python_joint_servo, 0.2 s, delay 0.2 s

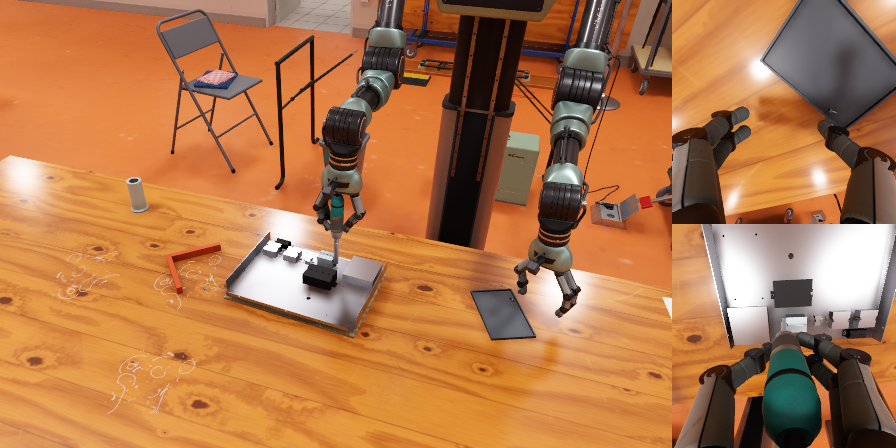R joints 24 -3 69 -4 -90 94, 558 -222 142, 4 -3 -100, -5 -100 3, 18, tips 0 -18 145, 12 21 146, -12 14 146. L joints 25 -2 50 -7 -72 63, 542 234 48, 5 8 -100, -50 -86 -10, 75, tips 0 47 146, 12 -46 147, -12 -45 146. Torso joints 883. Base. Camera 1500 81 827, -78 -26 -57, -32 95 2
right.servo_j([0.423, -0.049, 1.196, -0.076, -1.572, 1.634])
right.gripper.move(0.018)
right.move_thumb(0.000, -0.018, 0.145)
right.move_index(0.012, 0.021, 0.146)
right.move_middle(-0.012, 0.014, 0.146)
left.servo_j([0.432, -0.043, 0.873, -0.127, -1.258, 1.099])
left.gripper.move(0.075)
left.move_thumb(0.000, 0.047, 0.146)
left.move_index(0.012, -0.046, 0.147)
left.move_middle(-0.012, -0.045, 0.146)
torso.move(0.883)
base.move(0.000, 0.000, 0.000)

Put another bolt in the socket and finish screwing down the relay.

right.servo_j([0.423, -0.050, 1.178, -0.078, -1.552, 1.636])
right.gripper.move(0.003)
right.move_thumb(0.000, 0.007, 0.133)
right.move_index(0.012, -0.006, 0.135)
right.move_middle(-0.012, 0.003, 0.142)
left.servo_j([0.432, -0.043, 0.874, -0.127, -1.258, 1.099])
left.move_middle(-0.012, -0.046, 0.147)
